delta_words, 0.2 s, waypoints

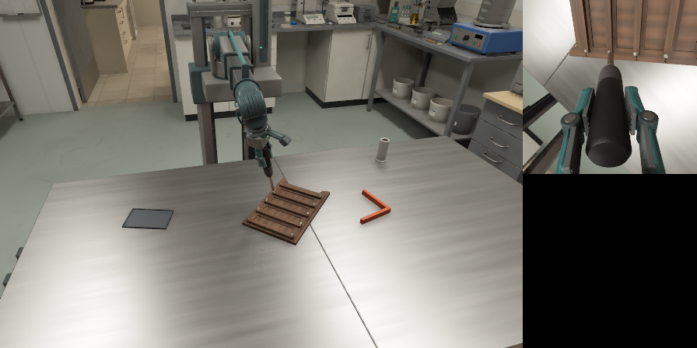R 15 573 970, 18 94 31, -46 35 -81, 31. Base. Camera 773, 0 55 84, 100 0 0

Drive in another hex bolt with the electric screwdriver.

R right 8 up 14 away 14 tipnear 9 tipleft 5 close 31 B500500500
